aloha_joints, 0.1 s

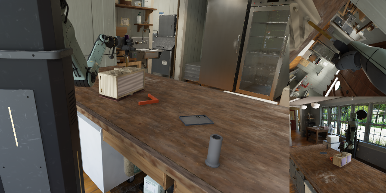R joints 9 33 91 -52 -53 -50, 775 -300 324, 9 -100 -3, 99 9 -6, 0, tips 44 76 123, 27 50 77, 7 48 77, -13 45 71. Torso joints 561. Base. Camera -622 -312 425, 95 -3 -32, -3 -100 2
[0.151, 0.581, 1.589, -0.913, -0.920, -0.881, 0.00, 0.044, 0.076, 0.123, 0.027, 0.050, 0.077, 0.007, 0.048, 0.077, -0.013, 0.045, 0.071, 0.561, 0.000, 0.000, 0.000]

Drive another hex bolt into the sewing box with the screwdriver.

[0.155, 0.581, 1.587, -0.903, -0.923, -0.884, 0.00, 0.043, 0.078, 0.122, 0.028, 0.057, 0.070, 0.007, 0.051, 0.074, -0.013, 0.046, 0.070, 0.561, 0.000, 0.000, 0.000]
